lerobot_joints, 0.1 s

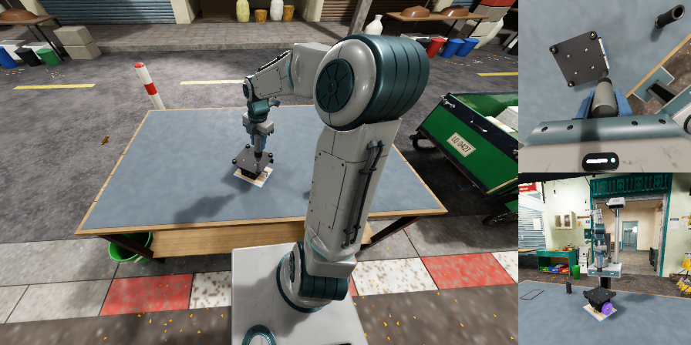R joints 10 17 27 105 -9 59 -112, 512 95 291, 1 -1 -100, -74 -67 -1, 36. Torso joints 513. Base. Camera -1 143 758, 62 -6 -78, -10 -99 0
{"j1.pos": 10.3, "j2.pos": 17.0, "j3.pos": 26.9, "j4.pos": 105.0, "j5.pos": -9.3, "j6.pos": 59.3, "j7.pos": -111.9, "grip.pos": 33, "t1.pos": 513.2, "forward.pos": 0.0, "left.pos": 0.0, "turn_left.pos": 0.0}

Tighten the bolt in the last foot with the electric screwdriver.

{"j1.pos": 10.5, "j2.pos": 16.9, "j3.pos": 26.9, "j4.pos": 105.1, "j5.pos": -9.2, "j6.pos": 59.3, "j7.pos": -112.1, "grip.pos": 24, "t1.pos": 513.3, "forward.pos": 0.0, "left.pos": 0.0, "turn_left.pos": 0.0}
